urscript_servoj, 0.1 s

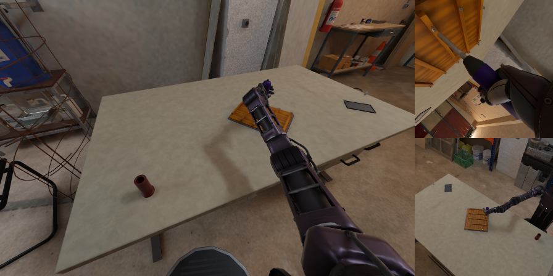R joints 60 21 -30 59 -22 -61 -35, 720 -365 179, 23 -96 -16, 94 26 -20, 0, tips 13 44 99, 19 46 102, 4 30 100, -10 41 102, -22 38 90. Torso joints 551. Base. Head -5 45. Camera 133 -10 514, 70 -6 -71, -9 -100 0
servoj([1.0536, 0.3740, -0.5292, 1.0259, -0.3783, -1.0629, -0.6179])
rq_move(255)
set_thumb([0.013, 0.044, 0.099])
set_index([0.019, 0.046, 0.102])
set_middle([0.004, 0.030, 0.100])
set_ring([-0.010, 0.041, 0.102])
set_little([-0.022, 0.038, 0.090])
set_torso([0.551])
set_base([0.000, 0.000, 0.0000])
set_head([-0.0909, 0.7938])

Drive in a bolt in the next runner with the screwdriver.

servoj([1.0474, 0.3779, -0.5252, 1.0505, -0.3704, -1.0805, -0.6260])
set_thumb([0.020, 0.063, 0.088])
set_index([0.016, 0.028, 0.092])
set_middle([0.004, 0.029, 0.099])
set_little([-0.021, 0.037, 0.089])
set_base([0.000, 0.000, -0.0001])
